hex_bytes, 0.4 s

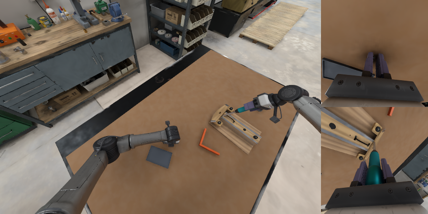R 514 540 310, -39 91 15, -92 -39 -3, 34. L 63 747 163, 0 100 0, 100 0 0, 12. Base. Head 0 60. Camera 764, 0 87 50, 100 0 0

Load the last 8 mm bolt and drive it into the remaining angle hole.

800800800800800800FFF7FC7F87EC8037FE81DDFD800800800800800
